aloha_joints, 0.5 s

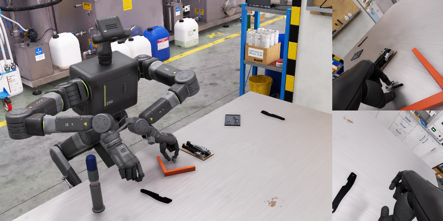R joints 113 65 -100 106 70 -64 48, 558 -314 132, 0 0 -100, 100 -1 0, 26, tips 16 18 106, 16 75 107, 6 44 74, -10 40 66, -21 39 60. L joints 101 -3 -109 94 76 -115 161, 438 9 18, 7 14 -99, -43 -89 -15, 5, tips 15 -32 125, 16 -62 125, 6 -44 74, -10 -41 66, -21 -39 60. Torso joints 180. Base. Camera 1512 -1049 973, -65 63 -44, 71 70 -5
[1.763, -0.061, -1.896, 1.644, 1.324, -2.004, 2.810, 0.06, 0.015, -0.032, 0.125, 0.016, -0.062, 0.125, 0.006, -0.044, 0.074, -0.010, -0.041, 0.066, -0.021, -0.039, 0.060, 1.975, 1.130, -1.748, 1.856, 1.219, -1.111, 0.832, 0.27, 0.016, 0.018, 0.106, 0.016, 0.075, 0.107, 0.006, 0.044, 0.074, -0.010, 0.040, 0.066, -0.021, 0.039, 0.060, 0.180, 0.000, 0.000, 0.000]

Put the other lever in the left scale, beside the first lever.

[1.762, -0.061, -1.898, 1.645, 1.324, -2.003, 2.811, 0.00, 0.015, -0.043, 0.125, 0.016, -0.053, 0.126, 0.006, -0.044, 0.074, -0.010, -0.041, 0.065, -0.021, -0.039, 0.060, 1.975, 1.129, -1.747, 1.856, 1.220, -1.112, 0.832, 0.26, 0.016, 0.019, 0.106, 0.016, 0.074, 0.107, 0.006, 0.044, 0.074, -0.010, 0.041, 0.066, -0.021, 0.039, 0.060, 0.180, 0.000, 0.000, 0.000]
